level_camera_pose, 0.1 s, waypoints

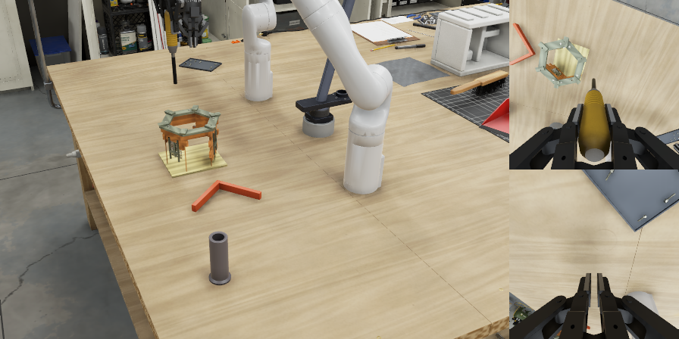R -236 689 2110, 2 92 -38, 94 12 33, 8. L -231 457 1551, 0 100 0, -67 0 75, 30. Camera 827, 0 51 86, 100 0 0
R441672777502592462594512533008 L442614638500600500433500575030

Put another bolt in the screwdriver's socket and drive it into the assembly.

R442677791497595468600503501009 L442614638500600500433500575000
